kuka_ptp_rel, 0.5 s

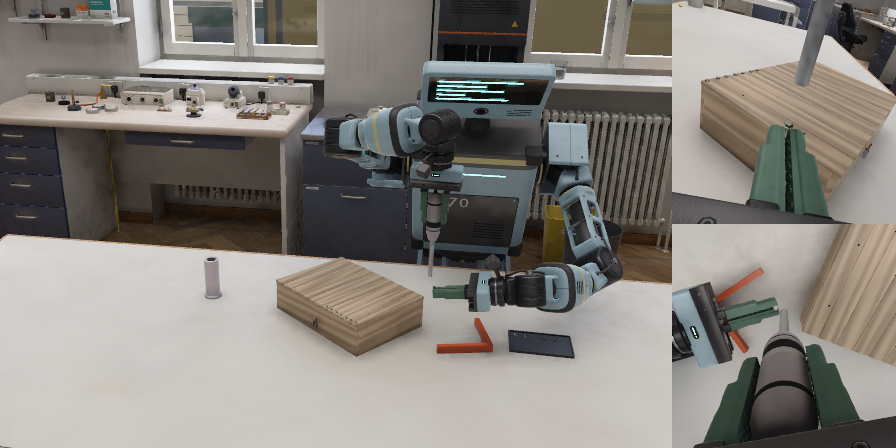R joints 143 19 -88 74 -72 104 63, 553 -93 1079, 0 0 -100, -9 -100 0, 33. L joints 81 16 -50 78 -64 56 -69, 556 -73 894, -8 -98 -15, -100 8 1, 2. Torso joints 349. Base. Camera 2054 -68 1643, -92 -15 -37, -17 99 1

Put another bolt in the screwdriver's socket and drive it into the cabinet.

R: PTP_REL {A1 -0.36, A2 -1.14, A3 -0.08, A4 -0.32, A5 -0.17, A6 -0.50, A7 0.68}
R: GRIP(0.0)
L: PTP_REL {A1 -0.03, A2 0.05, A3 0.04, A4 0.05, A5 0.02, A6 0.02, A7 -0.01}
L: GRIP(0.0)
